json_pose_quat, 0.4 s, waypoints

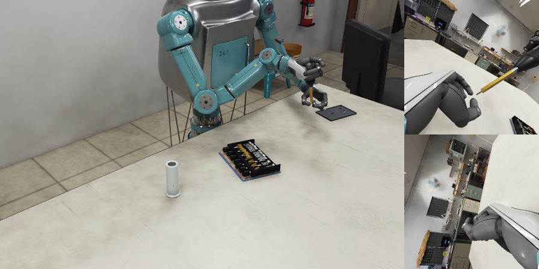R 576 34 317, 74 61 28, 67 -62 -41, 0, tips 36 63 103, 20 34 72, 5 33 71. L 499 87 114, 31 -90 -30, -94 -33 2, 3, tips 18 -34 106, 18 -60 108, 6 -44 74. Base. Camera 1350 -1232 823, -65 58 -48, 67 75 0
{"right": {"position": [0.576, 0.034, 0.317], "rotation": [0.429, -0.593, -0.075, -0.677], "gripper": 0.000, "thumb": [0.036, 0.063, 0.103], "index": [0.020, 0.034, 0.072], "middle": [0.005, 0.033, 0.071]}, "left": {"position": [0.499, 0.087, 0.114], "rotation": [0.351, 0.660, -0.462, 0.477], "gripper": 0.003, "thumb": [0.018, -0.034, 0.106], "index": [0.018, -0.060, 0.108], "middle": [0.006, -0.044, 0.074]}, "base": [0.000, 0.000, 0.000]}

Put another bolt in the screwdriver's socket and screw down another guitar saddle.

{"right": {"position": [0.568, -0.019, 0.328], "rotation": [0.376, -0.612, -0.104, -0.688], "thumb": [0.034, 0.065, 0.101], "index": [0.022, 0.044, 0.056], "middle": [0.006, 0.044, 0.056]}, "left": {"position": [0.517, 0.045, 0.107], "rotation": [0.313, 0.663, -0.592, 0.335], "gripper": 0.004, "index": [0.018, -0.061, 0.108], "middle": [0.007, -0.044, 0.075]}}
